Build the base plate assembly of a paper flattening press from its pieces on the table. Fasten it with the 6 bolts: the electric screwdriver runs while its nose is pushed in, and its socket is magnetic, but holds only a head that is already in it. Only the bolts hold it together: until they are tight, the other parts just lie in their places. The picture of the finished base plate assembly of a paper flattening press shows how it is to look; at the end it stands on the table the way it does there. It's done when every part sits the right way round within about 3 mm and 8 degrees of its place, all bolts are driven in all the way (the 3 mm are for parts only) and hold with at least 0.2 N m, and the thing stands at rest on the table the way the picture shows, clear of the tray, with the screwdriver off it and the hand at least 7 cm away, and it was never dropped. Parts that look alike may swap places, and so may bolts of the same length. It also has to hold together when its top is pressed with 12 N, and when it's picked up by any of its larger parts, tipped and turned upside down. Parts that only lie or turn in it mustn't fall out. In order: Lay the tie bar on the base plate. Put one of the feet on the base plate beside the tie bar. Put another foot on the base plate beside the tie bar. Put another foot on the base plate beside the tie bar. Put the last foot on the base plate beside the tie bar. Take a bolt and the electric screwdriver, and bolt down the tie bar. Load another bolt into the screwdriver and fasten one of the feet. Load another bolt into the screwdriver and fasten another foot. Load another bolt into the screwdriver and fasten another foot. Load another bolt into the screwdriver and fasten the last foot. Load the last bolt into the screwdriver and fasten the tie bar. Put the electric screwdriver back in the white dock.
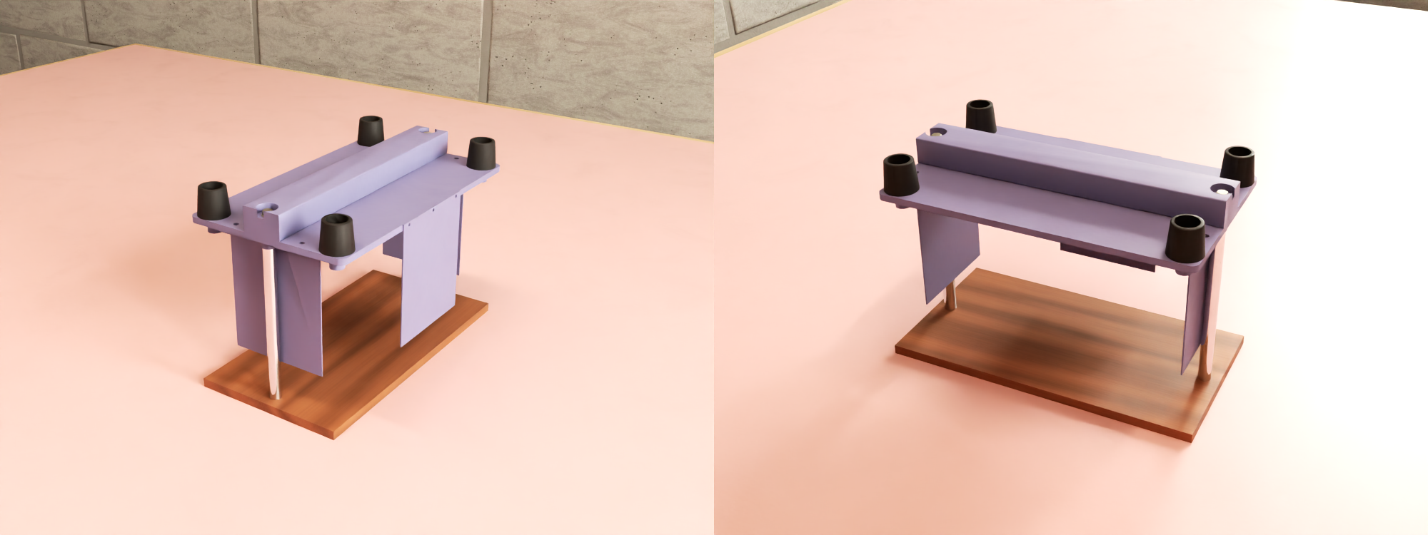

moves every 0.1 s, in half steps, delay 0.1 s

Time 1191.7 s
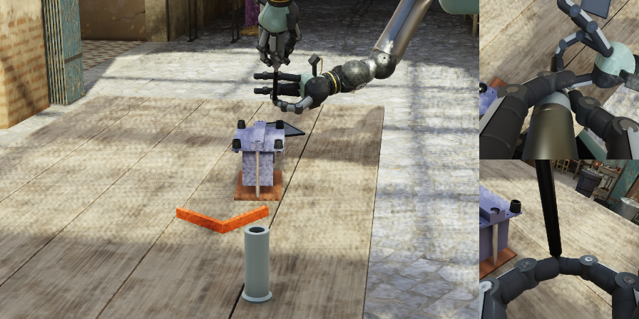C517 R516610719410520461456463582000t500492629i523588639m500504631r477589640e622543783 L519580704501591542585477548024t500515644i523506643m500474648r477506643e510491603

R500496497500498500500
R501496496
hold
R503498494
R503498494500498500500
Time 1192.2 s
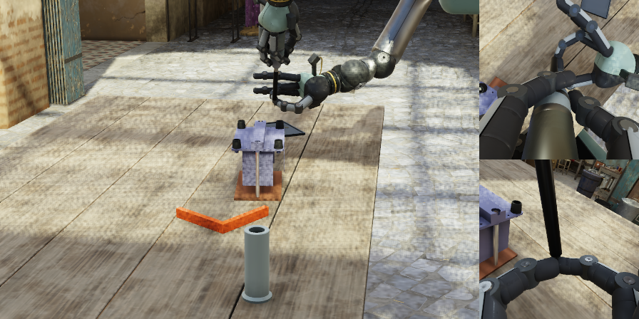C517 R516610719411520460455463581000t500492629i523588639m500504631r477589640e622542783 L519580704501591542585477548024t500515644i523506643m500474648r477506643e510491603

R504498496
R504498498
R503498500
R503496500501500499500
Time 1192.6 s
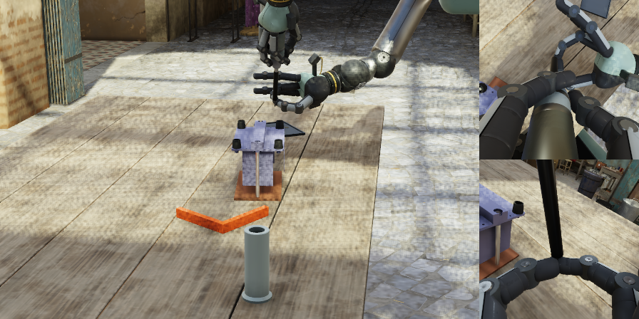C517 R517610718411520459454463581000t500492629i523588639m500504631r477589640e622542783 L519580704501591542585476548024t500515644i523506643m500474648r477506643e510491603

hold
R501496499500498500500
R499498499
R499498499500498500500
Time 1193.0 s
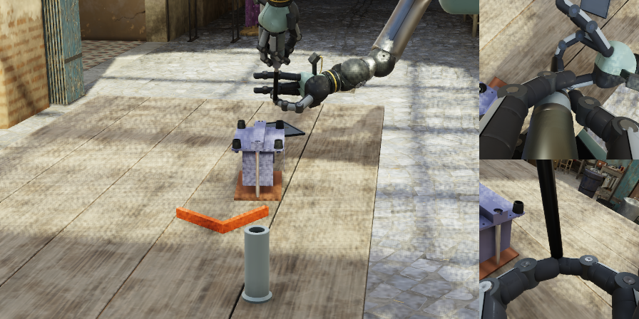C517 R516610718411521459454464581000t500492629i523588639m500504631r477589640e622541783 L519580705501590543585476548024t500515644i523506643m500474648r477506643e510491603

R501498499501498499500
R501496499
R501496496
R501496496
